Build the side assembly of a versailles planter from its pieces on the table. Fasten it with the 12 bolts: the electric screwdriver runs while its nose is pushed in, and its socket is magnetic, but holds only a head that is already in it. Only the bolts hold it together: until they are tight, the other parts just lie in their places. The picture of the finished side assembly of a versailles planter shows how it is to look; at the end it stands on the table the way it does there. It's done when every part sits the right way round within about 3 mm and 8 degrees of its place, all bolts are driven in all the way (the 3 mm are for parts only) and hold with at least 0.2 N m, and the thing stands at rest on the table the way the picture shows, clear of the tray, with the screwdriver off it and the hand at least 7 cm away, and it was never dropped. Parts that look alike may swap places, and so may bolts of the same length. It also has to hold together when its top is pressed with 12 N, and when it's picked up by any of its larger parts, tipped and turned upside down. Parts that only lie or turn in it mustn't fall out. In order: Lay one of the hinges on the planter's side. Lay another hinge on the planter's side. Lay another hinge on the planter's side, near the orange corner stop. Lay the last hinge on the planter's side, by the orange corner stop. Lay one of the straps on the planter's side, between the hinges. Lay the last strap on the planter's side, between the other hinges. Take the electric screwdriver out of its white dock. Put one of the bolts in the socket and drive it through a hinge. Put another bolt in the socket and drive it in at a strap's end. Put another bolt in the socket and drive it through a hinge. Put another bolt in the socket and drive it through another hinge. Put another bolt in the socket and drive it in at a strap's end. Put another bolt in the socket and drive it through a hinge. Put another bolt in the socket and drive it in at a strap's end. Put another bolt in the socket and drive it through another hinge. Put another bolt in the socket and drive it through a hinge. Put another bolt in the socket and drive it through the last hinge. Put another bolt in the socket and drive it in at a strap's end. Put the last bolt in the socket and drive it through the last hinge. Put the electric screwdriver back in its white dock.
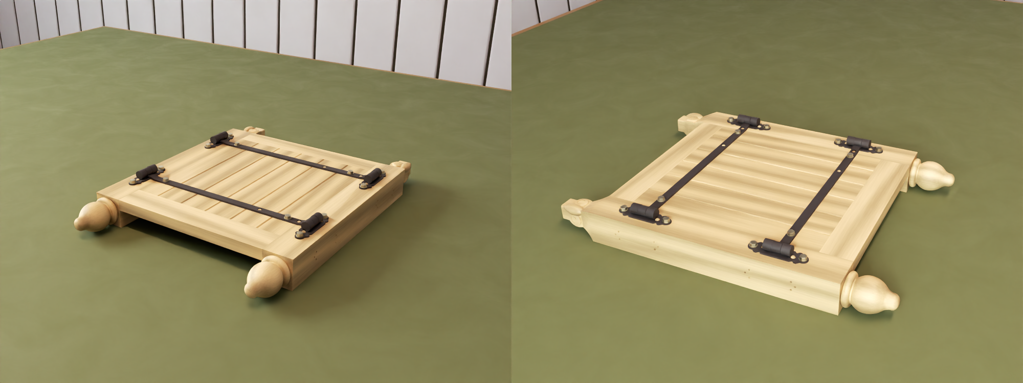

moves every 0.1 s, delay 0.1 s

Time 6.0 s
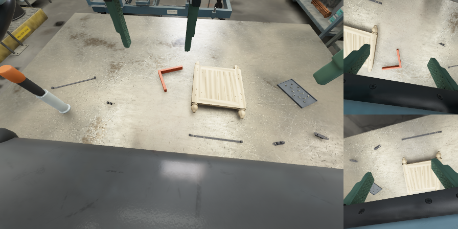C563 R571535281500600501401500510110e623480223 L494539309500600500400500509110e425519306 E505563

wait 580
R501500501501500500500
R503500504502500500500
R505501507504500500500
R506501509505501500500e502502495
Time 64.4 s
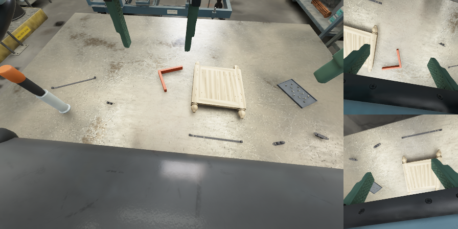C563 R572535282500600503401500510110e623481223 L494539309500600500400500509110e425519306 E505563

R508501511507501500500
R510501514509500500500e504503493
R513501517510500500500
R515500519511500500500e505505491
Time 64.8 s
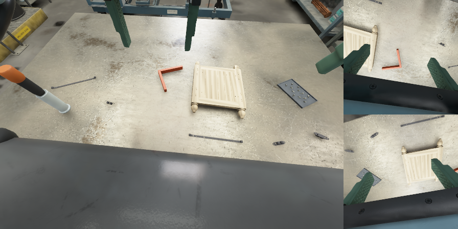C563 R572533288500599514401498510110e621480221 L490537308500600500400500508110e421517305 E505563

R517500520512500499500
R518498522514499498500e506507489
R519497523515499498500e507507488
R521495524516498498500e508509487
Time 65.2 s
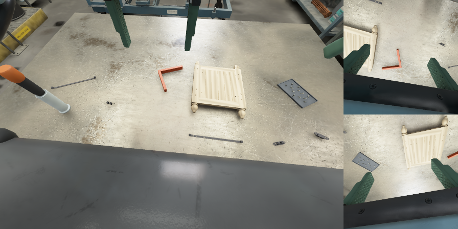C563 R583535298501594533400498509110e627485218 L493539308500600500400500508110e424519305 E505563

R523495524517497498500e509511487
R523494525518497497500
R523492524519496496500e509514488
R522491523519495495500e508514487
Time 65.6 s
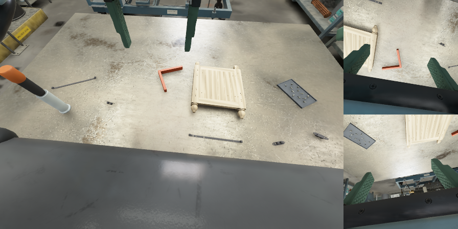C563 R594532308502582557400500505110e631490212 L494540309500600500400500509110e425519306 E505563

R521489522520494494500e509516488
R519488522520493493500e510519489
R516488520520491492500e509520490
R512488518520490491500e509521491
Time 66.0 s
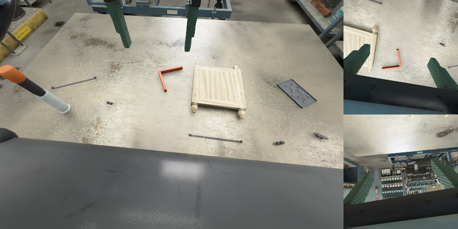C563 R603527318502562578401509495110e635497206 L494540309500600500400500509110e425519306 E505563

R507487515521489490500e510522492
R502489513520488489500e510523494
R497490510520486488500e509524496
R491491508520485487500e508525497
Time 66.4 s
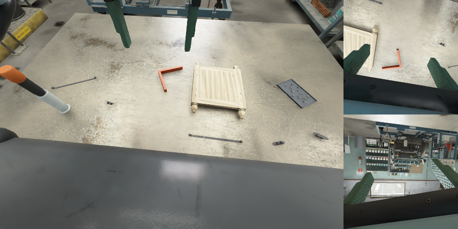C563 R605522324494536593406528483110e639507203 L494540309500600500400500509110e425519306 E505563

R486490505520484484500
R483490501520483480500
R481489498521483475500
R480492495522484471500
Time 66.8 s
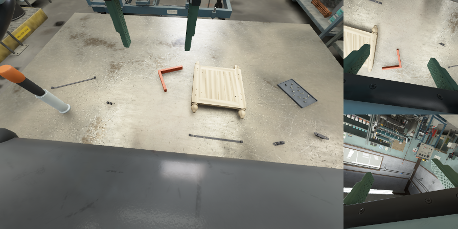C563 R598517325475510596424559474110e643517202 L494539309500600500400500509110e425519306 E505563

R478496491522484469500
R475501488521483468500
R472508486520482468500
R471514483520482468500
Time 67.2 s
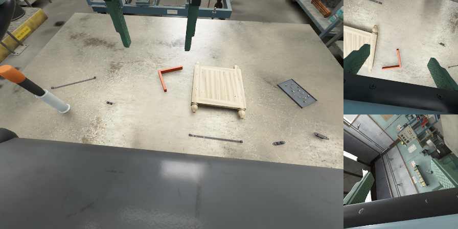C563 R587517320452497588467593485110e644522201 L494539309500600500400500509110e425519306 E505563

R472520481520482468500e502514502
R472525479519481468500
R474531478519480468500e502512504
R477536477518480468500
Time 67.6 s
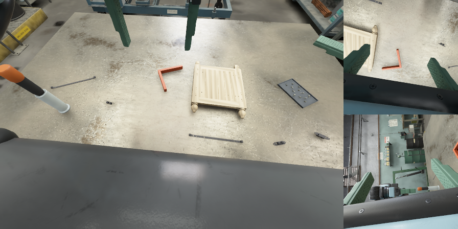C563 R573526312428503570517598513110e644527204 L493539308500600500400500508110e424519305 E505563

R480541476517479468500e502510505
R485544476516478469500
R490545477515478470500e502510507
R494548477513479471500
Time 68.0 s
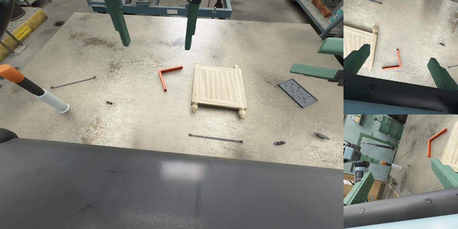C563 R566545301416525547549573548110e645531206 L493539308500600500400500508110e424519305 E505563

R499547478512479471500
R505547479511478472500
R510545482510478473500
R514543483509479474500
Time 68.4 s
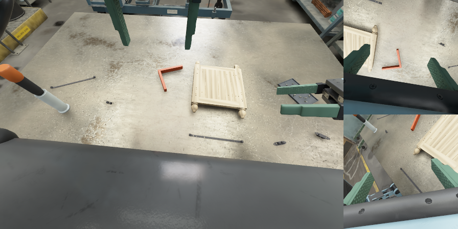C563 R567565291421554528553538576110e645532207 L494537308500600500400500509110e425517306 E505563

R517540485508480475500
R520537486506481476500
R522533489505482477500
R524529490504482478500
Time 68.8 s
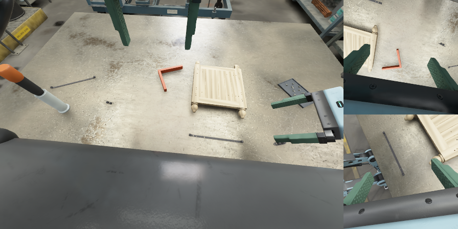C563 R575583286439578513535511593110e646536211 L493538308500600500400500508110e424519305 E505563

R525526492503483479500
R526522494502485480500e500501507
R525518495501486482500
R524515495501487483500
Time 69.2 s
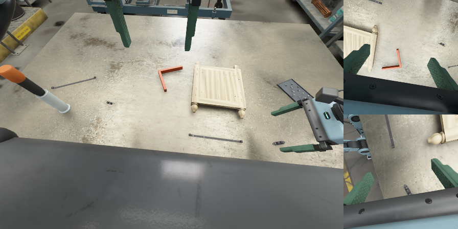C563 R587594282464593506513499599110e646538213 L494539309500600500400500509110e425519306 E505563

R523513496501489485500
R522509498500490486500e500499504
R519507499500491488500 Le501501500
R517506499500492489500e500499504
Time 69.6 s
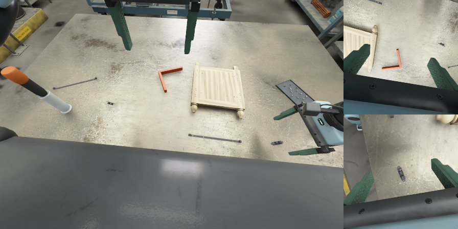C563 R598601282485599502495497600110e646541215 L494541309500600500400500509110e425520307 E505563

R514505498499494491500 Le501503501
R512501501500495492500
R509504499499496494500
R507500500500498496500
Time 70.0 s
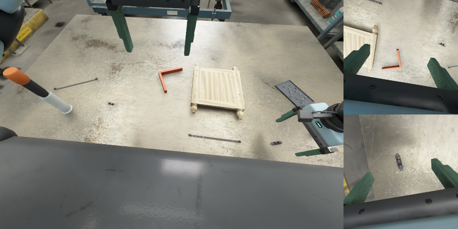C562 R598604285498600500483499598110e643542222 L488542310500600500400500506110e419522306 E505563

R504500500500499498500
R501500500500499499500
hold
hold
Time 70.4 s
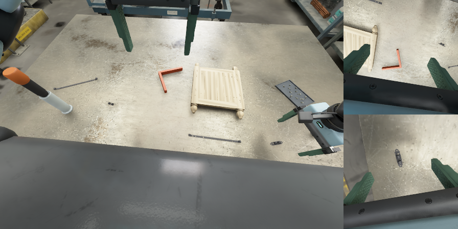C563 R605604278501600500484500599110e646542214 L495542307500600500400500509110e426522304 E505563

R500500500
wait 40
R500502500500500500497
R500506499
R500512499500500500497
R502517499
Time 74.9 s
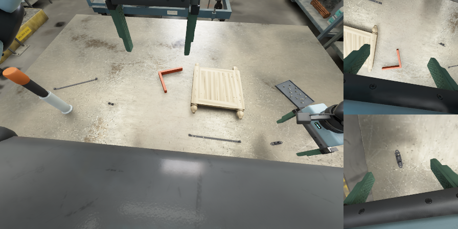C563 R605606278500600500484500599104e646542214 L495542307500600500400500509110e426522304 E505563

R502521498500500500497
R502522497
R502521497500501500497
R501517499
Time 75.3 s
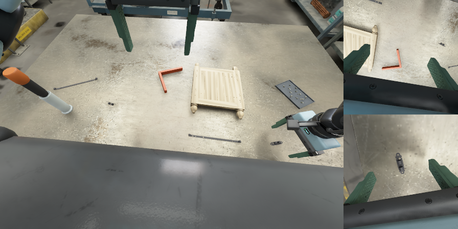C563 R606615277500600500484500599098e646544214 L495542307500600500400500509110e426522304 E505563

R500513499500500500497
R500509499
R500505499500500500497
R500503500
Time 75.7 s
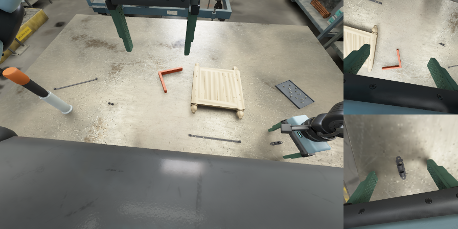C563 R606620277500600500484500599092e646545214 L495542307500600500400500509110e426522304 E505563

R500501501500500500497
hold
R500500500501500500497
R500500500
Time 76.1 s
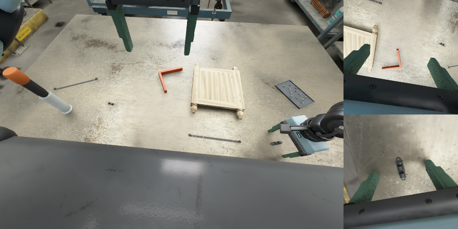C563 R606621277500600500484500599086e646545215 L495542307500600500400500509110e426522304 E505563

R500500500500500500497
hold
R500500500500500500497
hold
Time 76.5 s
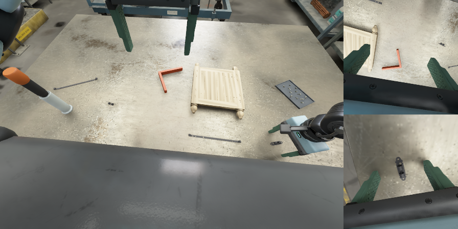C563 R606621277500600500484500599080e646545214 L495542307500600500400500509110e426522304 E505563

R500500500500500500497
hold
R500500500500500500497
hold
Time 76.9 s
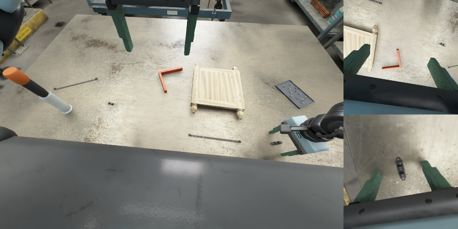C563 R606621277500600500484500599074e646545214 L495542307500600500400500509110e426522304 E505563

R500500500500500500497
hold
R500500500500500500497
hold
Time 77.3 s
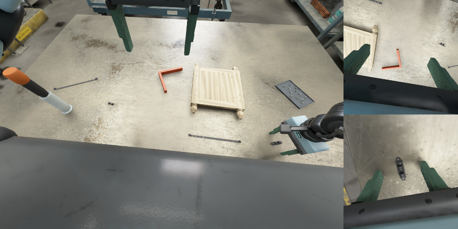C563 R606621277500600501484500599068e646545214 L495542307500600500400500509110e426522304 E505563

R500500500500500500497
hold
R500500500500500500497
hold
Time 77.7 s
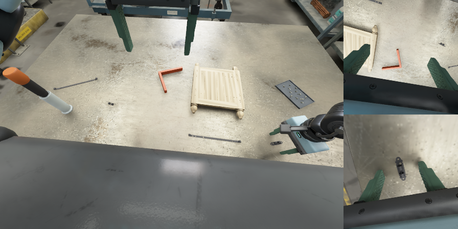C563 R606621277500600501484500599062e646545214 L495542307500600500400500509110e426522304 E505563

R500500500500500500497
hold
R500500500500500500497
hold
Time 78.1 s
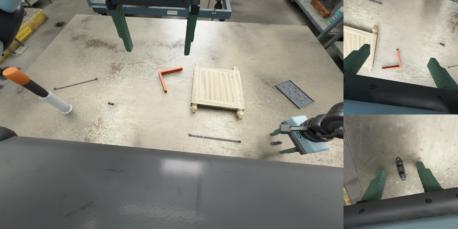C563 R606621277500600501484500599056e646545214 L495542307500600500400500509110e426522304 E505563

R500500500500500500497
hold
R500500500500500500497
hold
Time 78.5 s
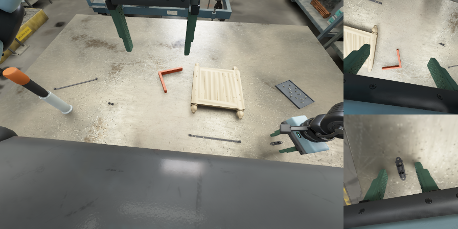C563 R606621277500600501484500599050e646545214 L495542307500600500400500509110e426522304 E505563

R500500500500500500497
hold
R500500500500500500497
hold
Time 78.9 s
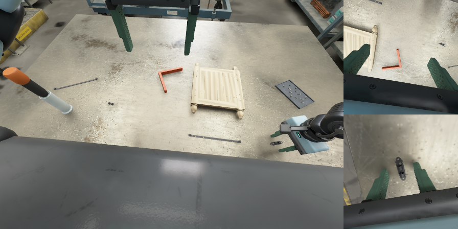C563 R606621277500600501484500599044e646545214 L495542307500600500400500509110e426522304 E505563

R500500500500500500497
hold
R500500500500500500497
hold
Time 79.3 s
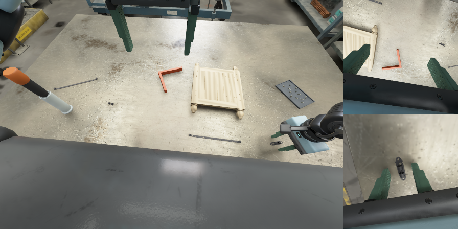C563 R606621277500600501484500599038e646545214 L495542307500600500400500509110e426522304 E505563

R500500500500500500497
hold
R500500500500500500497
hold
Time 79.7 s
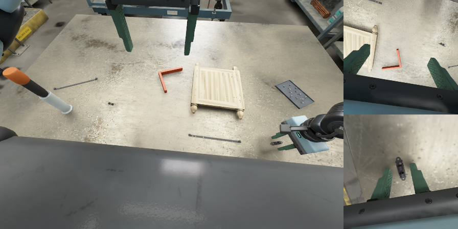C563 R606621277500600501484500599032e646545214 L495542307500600500400500509110e426522304 E505563

R500500500500500500497
hold
R500500500500500500497
hold
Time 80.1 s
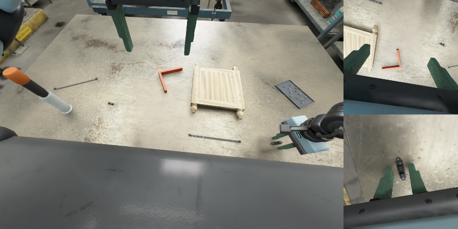C563 R606621277500600501484500599026e646545214 L495542307500600500400500509110e426522304 E505563

R500500500500500500497
hold
R500500500500500500497
hold
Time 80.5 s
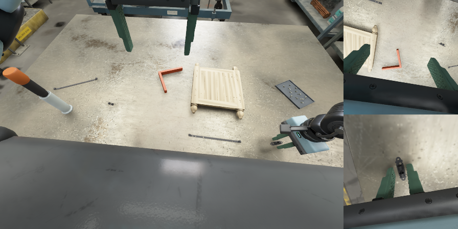C563 R606621277500600501484500599020e646545214 L495542307500600500400500509110e426522304 E505563

R500500500500500500497
hold
R500500500500500500497
hold
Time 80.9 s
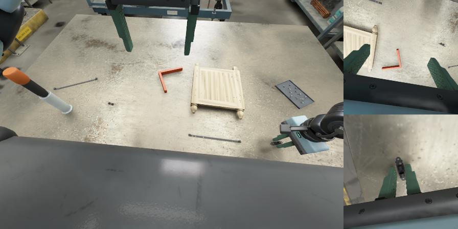C563 R606621277500600501484500599014e646545214 L495542307500600500400500509110e426522304 E505563

R500500500500500500497
hold
R500500500500500500497
hold
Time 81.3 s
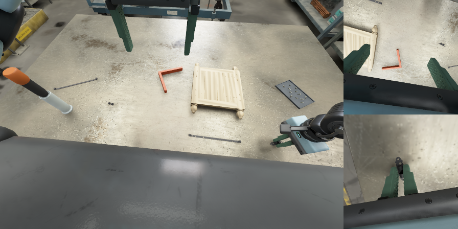C563 R606621277500600501484500599009e646545214 L495542307500600500400500509110e426522304 E505563

hold
hold
R500500500500500500497
R500500500500500500506
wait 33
R500498500
R500494500
R501487499
R501480499
